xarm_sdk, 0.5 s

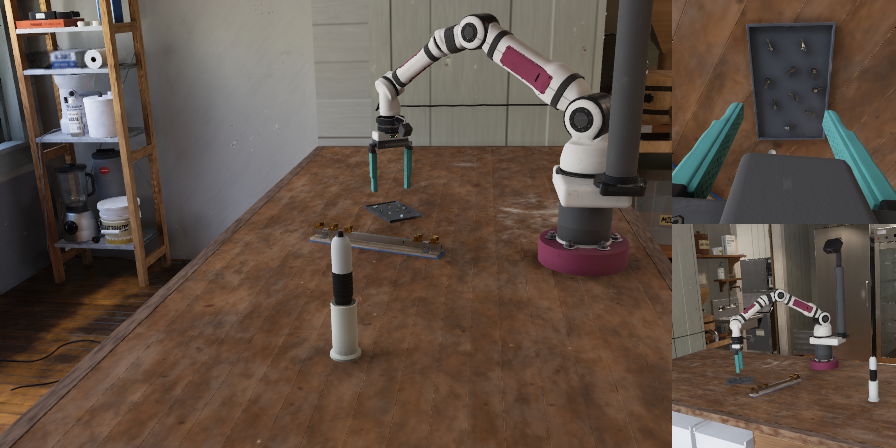R 421 -290 74, 0 0 -100, -88 -48 -1, 76. Camera 206 1356 516, 20 -93 -31, -98 -20 -4
arm.set_servo_cartesian([420.9, -290.0, 74.5, -179.6, 0.1, -61.5])
arm.set_gripper_position(809)

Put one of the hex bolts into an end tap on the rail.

arm.set_servo_cartesian([416.0, -295.3, 67.6, -179.7, 0.1, -60.2])
